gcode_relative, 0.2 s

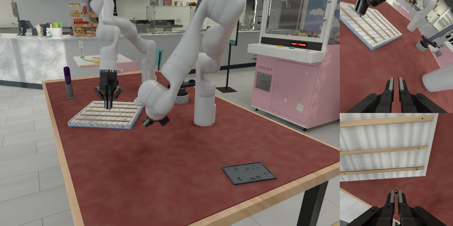R 471 172 114, 15 25 -96, -80 60 3, 6. L 339 400 105, -35 -76 -55, -85 1 52, 10. Camera 730 1251 489, -44 -82 -36, -88 47 0

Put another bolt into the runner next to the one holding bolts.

T1 G91 G1 X33.0 Y-26.8 Z-8.0 A-2.3 B1.2 C-4.1 S0.2
T2 G91 G1 X-6.9 Y14.0 Z-1.4 A7.3 B7.8 C7.8 S9.8
